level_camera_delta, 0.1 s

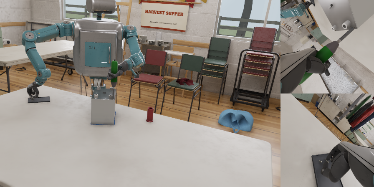R -714 673 1682, 0 100 0, -88 0 48, 3, tips 18 34 107, 18 60 108, 7 44 74. L -120 382 1333, -9 17 -98, 98 -16 -11, 0, tips 18 -62 117, 22 -68 124, 5 -38 120. Base. Camera 1459, 2 33 94, 100 -7 0

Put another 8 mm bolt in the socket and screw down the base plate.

R500500500500500500499t500501500i500499501m500500500 L502499500501500500500t504483489i498516494m500505497
